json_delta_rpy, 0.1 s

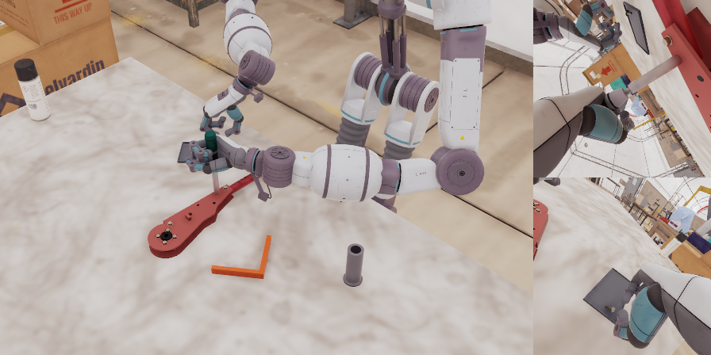R 378 -288 803, 0 0 -100, 75 -67 0, 5, tips 24 40 133, 26 76 135, 8 54 93. L 631 -143 945, 88 -47 3, 47 88 -6, 0, tips 47 -77 128, 30 -52 80, 8 -50 80. Base. Camera 1337 900 1970, -52 -54 -66, -70 71 -3

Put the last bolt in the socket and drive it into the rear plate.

{}
